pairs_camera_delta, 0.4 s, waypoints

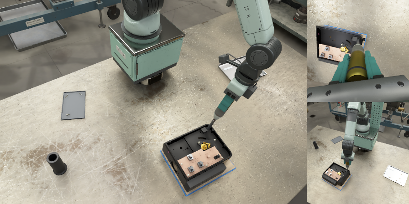R 245 5 775, -21 61 76, 62 -52 58, 33. Camera 829, 8 -60 -80

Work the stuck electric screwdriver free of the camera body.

position x=+5 y=+0 z=+0 rotation rx=-0.2 ry=-0.6 rz=+0.3 grip=-32
